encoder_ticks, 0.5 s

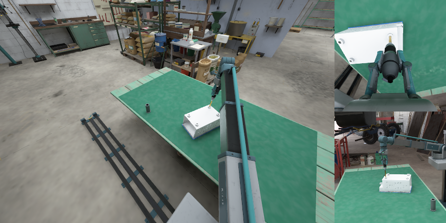R joints -31 104 208 207 1 -103 -36, 776 444 293, 0 2 -100, 92 -38 -1, 29. Torso joints 580. Base. Head 44 46. Camera 13 226 811, 50 48 -72, 69 -72 0
1692,3231,208,207,2057,872,1639,29,580,0,0,2048,2545,2571

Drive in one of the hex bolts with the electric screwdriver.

1692,3230,208,207,2058,872,1561,0,580,0,0,2048,2544,2571
